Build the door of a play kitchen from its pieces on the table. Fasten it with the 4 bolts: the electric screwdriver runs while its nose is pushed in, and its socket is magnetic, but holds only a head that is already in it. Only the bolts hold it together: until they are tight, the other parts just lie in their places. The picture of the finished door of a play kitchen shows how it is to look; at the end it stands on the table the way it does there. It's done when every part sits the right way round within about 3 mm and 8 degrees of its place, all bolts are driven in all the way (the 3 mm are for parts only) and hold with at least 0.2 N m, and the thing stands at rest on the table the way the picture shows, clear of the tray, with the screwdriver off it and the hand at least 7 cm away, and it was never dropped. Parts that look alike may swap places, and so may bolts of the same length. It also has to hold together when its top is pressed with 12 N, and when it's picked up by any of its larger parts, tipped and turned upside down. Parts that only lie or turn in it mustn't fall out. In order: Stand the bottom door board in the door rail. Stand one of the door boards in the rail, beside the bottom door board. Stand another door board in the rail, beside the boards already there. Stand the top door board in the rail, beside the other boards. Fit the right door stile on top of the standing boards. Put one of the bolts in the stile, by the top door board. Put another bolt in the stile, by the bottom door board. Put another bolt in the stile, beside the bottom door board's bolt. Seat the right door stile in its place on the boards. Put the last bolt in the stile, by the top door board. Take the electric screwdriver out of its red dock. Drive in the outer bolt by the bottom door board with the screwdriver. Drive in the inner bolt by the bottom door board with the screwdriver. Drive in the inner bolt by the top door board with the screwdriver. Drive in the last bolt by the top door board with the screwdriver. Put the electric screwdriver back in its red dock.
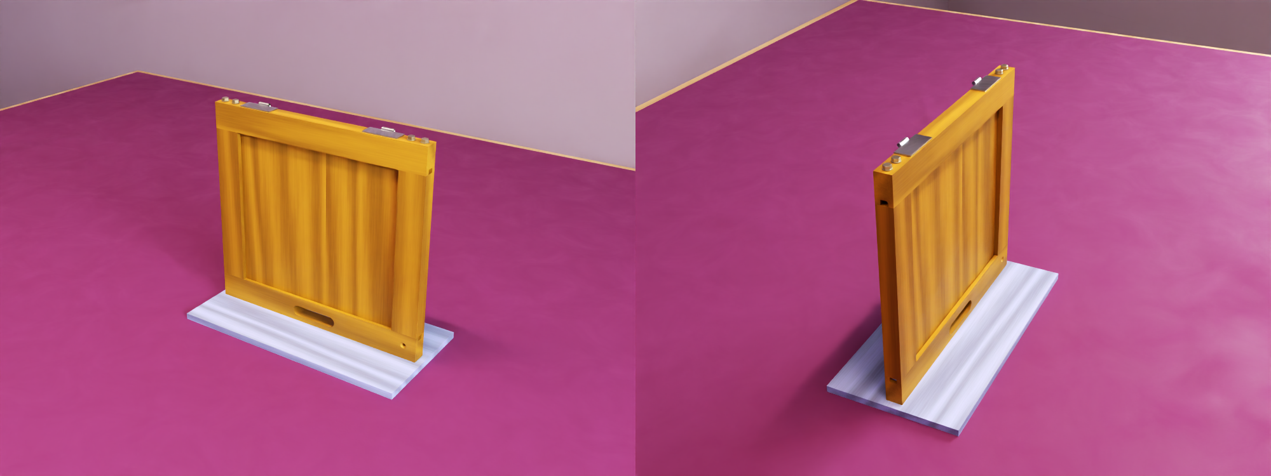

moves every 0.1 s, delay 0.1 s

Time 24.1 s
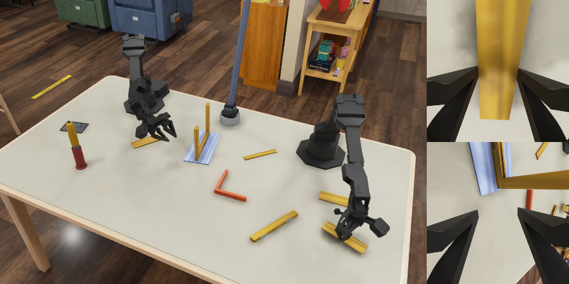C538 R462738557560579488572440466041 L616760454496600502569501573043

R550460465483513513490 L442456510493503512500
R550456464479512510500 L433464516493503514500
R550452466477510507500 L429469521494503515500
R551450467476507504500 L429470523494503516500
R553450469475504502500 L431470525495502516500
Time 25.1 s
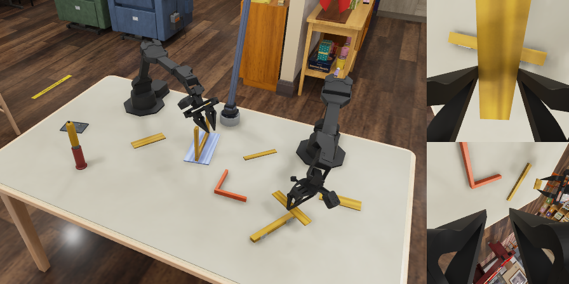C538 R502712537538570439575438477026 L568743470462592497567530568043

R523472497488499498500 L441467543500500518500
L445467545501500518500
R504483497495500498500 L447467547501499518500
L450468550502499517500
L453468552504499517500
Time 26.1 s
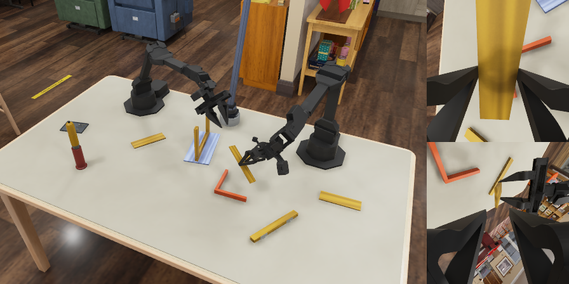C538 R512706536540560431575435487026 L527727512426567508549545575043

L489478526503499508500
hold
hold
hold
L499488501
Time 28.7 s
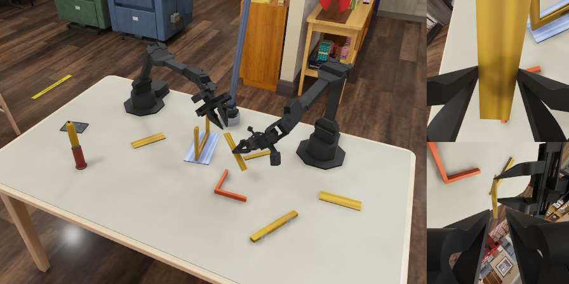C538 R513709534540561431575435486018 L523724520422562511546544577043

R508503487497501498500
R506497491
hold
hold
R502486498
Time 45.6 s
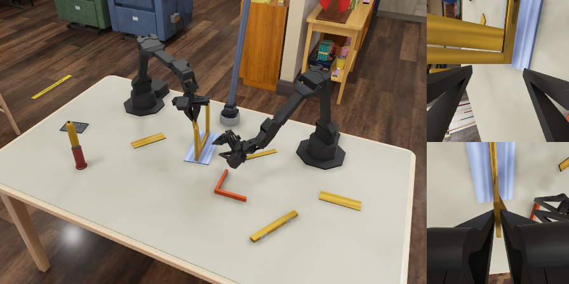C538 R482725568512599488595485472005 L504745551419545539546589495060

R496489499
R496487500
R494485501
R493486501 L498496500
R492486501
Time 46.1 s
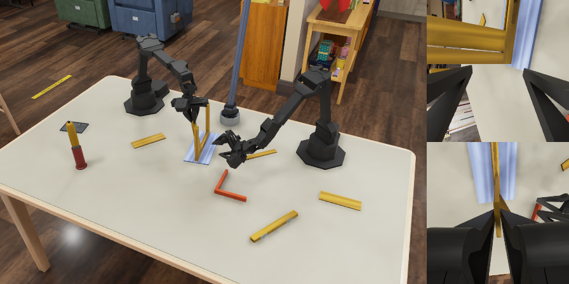C538 R481726568512599488595485472005 L504745551419545539546589495060

hold
hold
R497486499
R500487498496500499500
R501488498
R501490497
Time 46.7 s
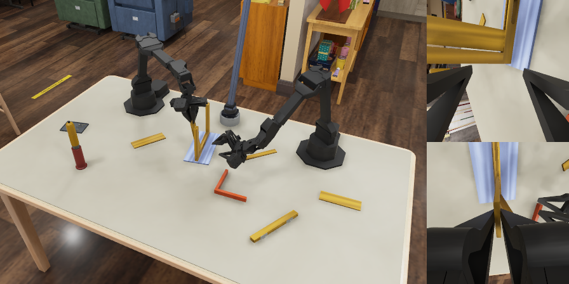C538 R480726569513598487595484472005 L504745551419545539546588495060

R501490497
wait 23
R500491498
R500494498
R499496499498500499500
R498497499
R498497499
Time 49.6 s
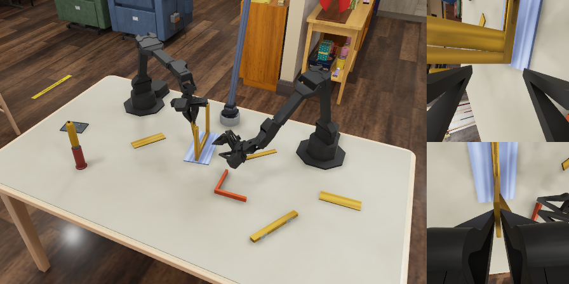C538 R480727568513598487595484472005 L504745551419545539546588495060

hold
hold
hold
hold
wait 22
R499495500499499499519
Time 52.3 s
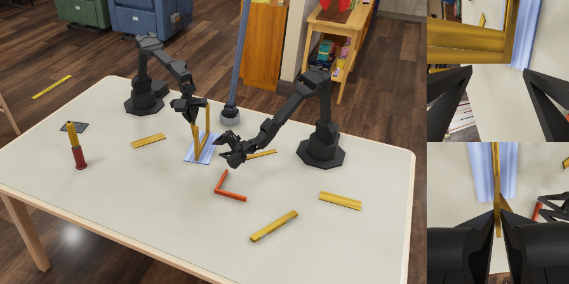C538 R480727568513598486595484472005 L504745551419545539546588495060

hold
hold
R500494499499500499500
hold
hold
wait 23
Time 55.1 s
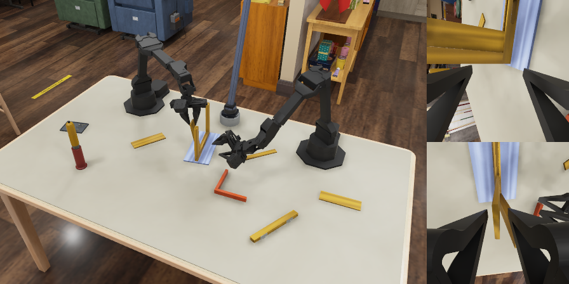C538 R480728568513598487595484473024 L504745551419545539547588495060

L498495500
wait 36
L498494499
L500489493500499501500
L503483484500498500504
L511482469501496497500
L520482456502493494500
L528486446502491491500
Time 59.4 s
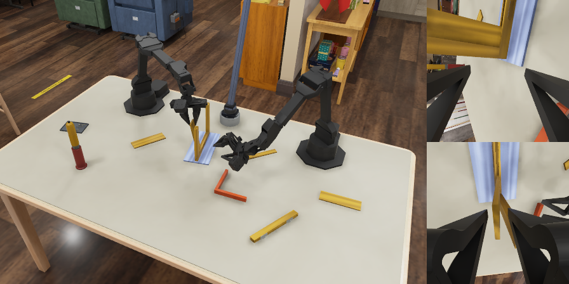C538 R480728568513598487595484473024 L507746546421548538552586499064

L534491440503490487500
L539495440503489485500
L543496443502488484500
L546497446501487484500
L548496447501486484500
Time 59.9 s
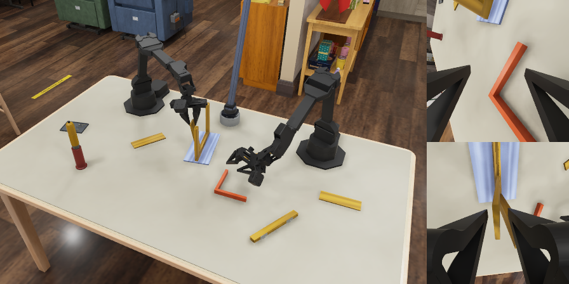C538 R480728568513598487595484473024 L522748524428563530569570517064

L552496449501485484500
L556496452501484484500
L558495455500484483500
L559494457500483483500
L559493459499483483500
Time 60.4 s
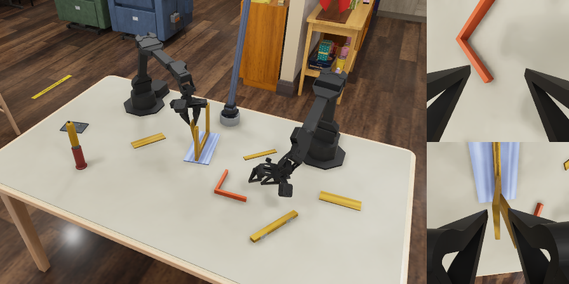C538 R480728568513598487595484473024 L545752506442579520579548539064

L561493460499482483500
L563491462499481483500
L564489465499480483500
L566488468498479483500
L568488471498479483500
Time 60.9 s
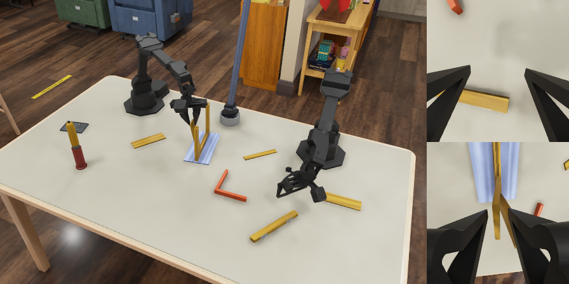C538 R480728568513598487595484473024 L573754491463592510573522565064

L569488474498479483500
L571488477497479483500
L572486479497478482500
L572484480497478482500
L566494484498480484500
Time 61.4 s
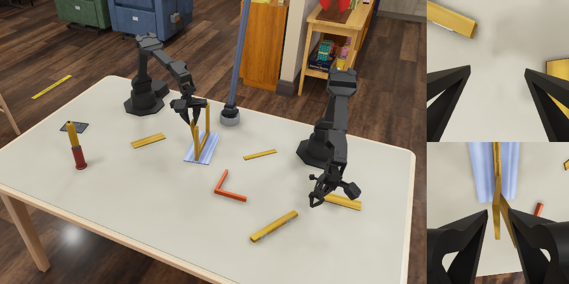C538 R480728568513598487595484473024 L599754484483598504554506584064

L557508490499483486500
L539518494499488490500
L522524497
L509518498
hold
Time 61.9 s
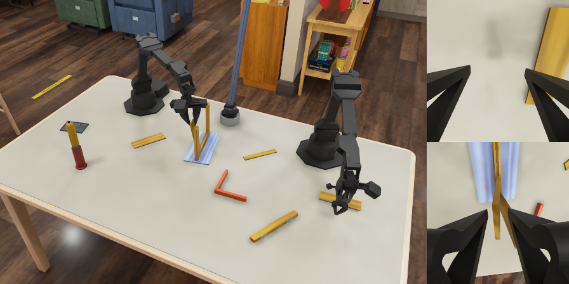C538 R480728568513598487595484473024 L617759481498600502537499593064

hold
hold
hold
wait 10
L503496502
L507492509497500500500
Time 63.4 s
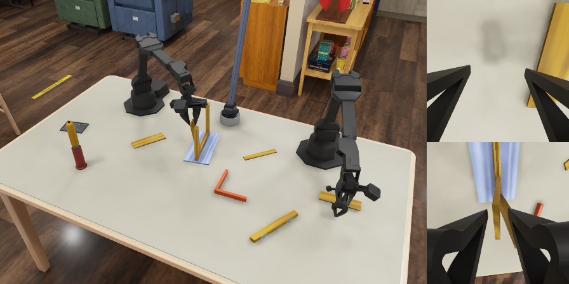C538 R480728568513598487595484473024 L617761482498600503537498593064

L511490519496500500500
L516489528
L518493535
L519500538497499500500
L516506534498499500500
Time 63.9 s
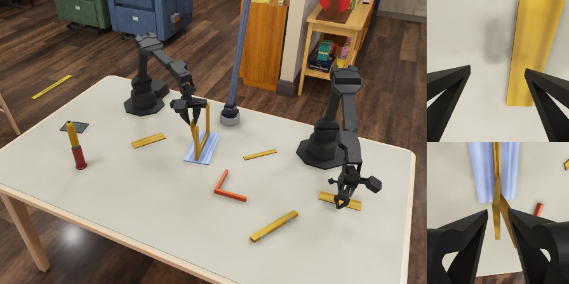C538 R480728568513598487595484473024 L623761494498600502538499593064

L511513524500499500500
L505516513
L502515505
L501513501
L501508500
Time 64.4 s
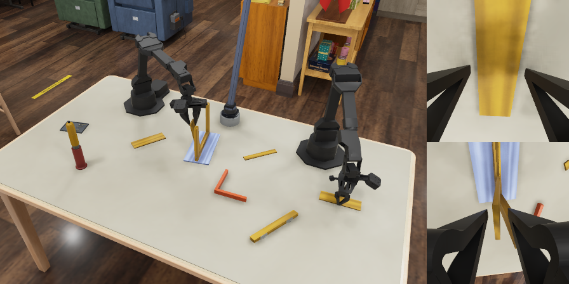C538 R480728568513598487595484473024 L625767501498600502537499593064

hold
hold
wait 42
L501500499500500500460
L501500499500500500460
L501500498500500500460
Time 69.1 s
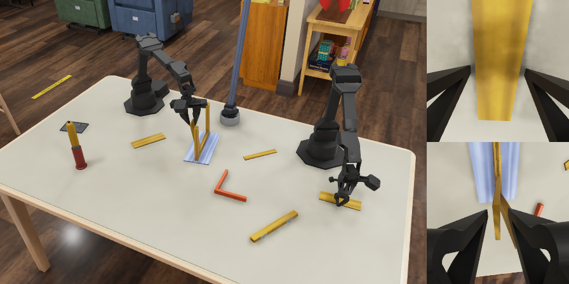C538 R480728568513598487595484473024 L626768501498600502537498593056

L501500499500500500460
L501500499500500500490
L501500499500500500490
R500486500498500498500 L501495497499500500490
R498472500497500497500 L500483495497500500500
R502457502496500494504 L497470494496503501500
R513442505497501488500 L491455494495506502500
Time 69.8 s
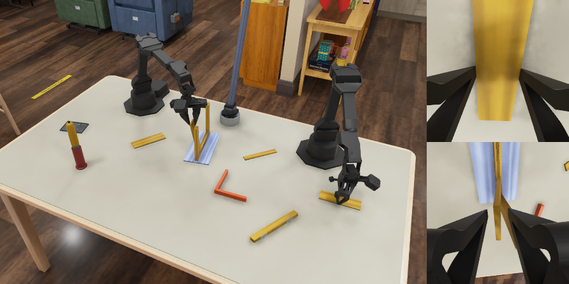C538 R480726569513598488595484472027 L625766501498600503537498593048

R526437510498502482500 L481454499494514506500
R538443515500503476500 L466464508494523510500
R541454517502503474500 L455476514493531514500
R537461515501502476500 L449486518492535516500
R527467511500502481503 L447491519491536516500
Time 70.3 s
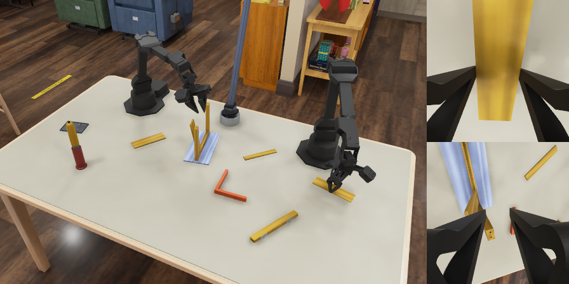C538 R492713573537592492587462467028 L613755505485599500566511574048

R515473507 L447491520489535516500
R507478505498501493496 L446490521488535517500
R503482504497500496500 L446490522487535517500
R501482503 L446489524486535517500
L446488525485534517500
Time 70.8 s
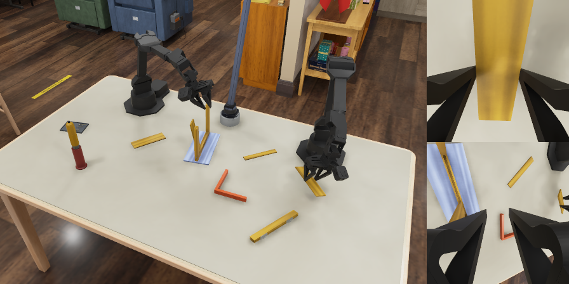C538 R496710574544589492583456465026 L592753514462593500589536528048

L445486526484533518500
L444484526483533518500
L443481526483532519500
L442480528482532519500
L442480530482531519500
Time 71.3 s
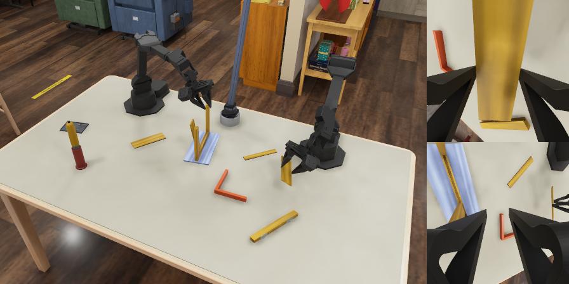C538 R496710574544589492583456465026 L570748525442581505577557473048

L443482532481530519500
L442481532481529519500
L440480533480529520500
L440479534479528520500
L440477534478526521500
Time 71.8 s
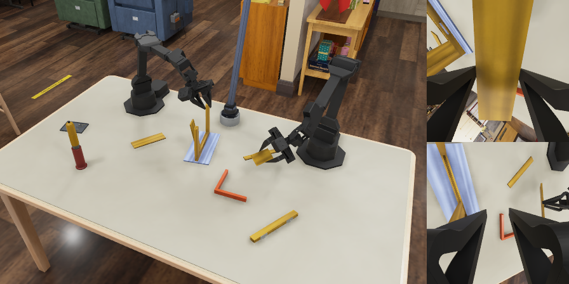C538 R496710574544589492583456465026 L547742540427566515539558429048

L441477535478525521500
L441478536478524520500
L441479538477522520500
L441480539477521519500
L444483540478519518500
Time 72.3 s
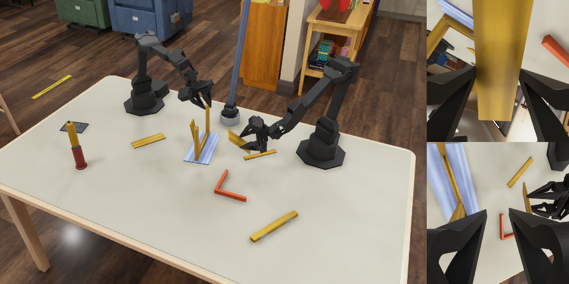C538 R496710574544589492583456465026 L524735556418552524494533406048

L449486539481517517500
L457488535484514514500
L466490527488510511500
L476491518493506508500
L485492509
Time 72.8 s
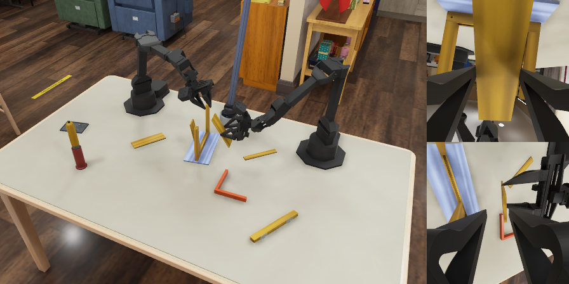C538 R496710574544589492583456465026 L510734569415544530471509405048

hold
hold
hold
L496492500499500502500
hold
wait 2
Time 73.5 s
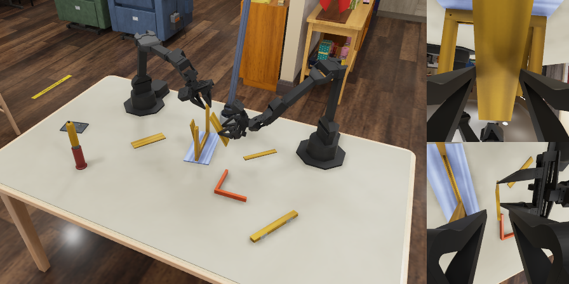C538 R496710574544589492583456465026 L508734570415543530470507405048

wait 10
L496492501
R501484502497500497493
R504492501498500498500
R509505499499499498500
R513515498 L496492500
R516525497500499499500
R515523497
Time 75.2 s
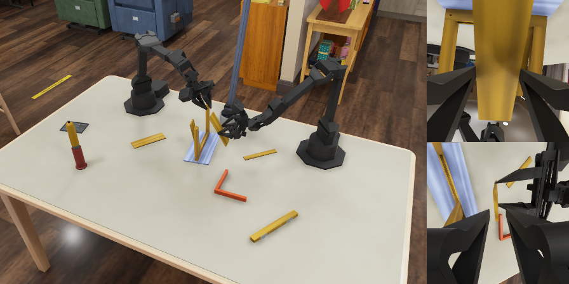C538 R497712574545589492582455466019 L508734570415543530470507405048

R513517498
R509510499
hold
hold
hold
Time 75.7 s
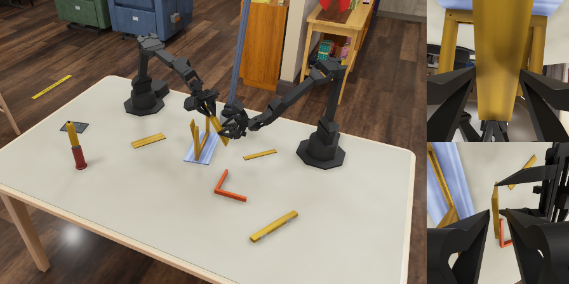C538 R501720573545589492583456465019 L508734570415543530470507405048

hold
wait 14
R502496500499499499481
hold
hold
hold
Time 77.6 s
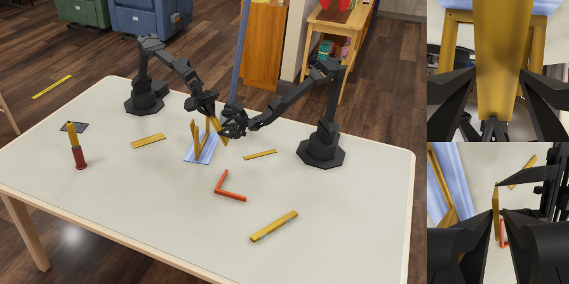C538 R502721573545589493583456466007 L508734570415543530470507405048

hold
hold
hold
hold
hold
hold
hold
hold
hold
hold
hold
hold
hold
hold
hold
hold
hold
hold
hold
R503494501
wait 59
L496492501500500503517
hold
L497492501
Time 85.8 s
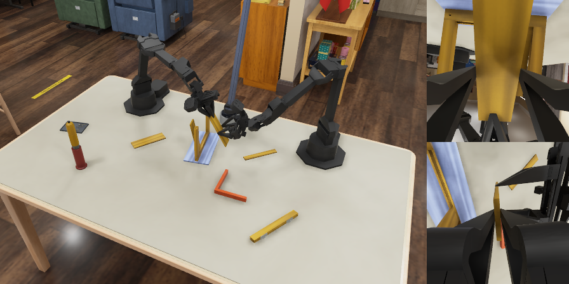C538 R501721573545589493583456465004 L508734570415543530470507405050

hold
L501491500
L511487497
R502493500499500500500 L520483493501500501500
R500493500500498504500 L525480490504497498500
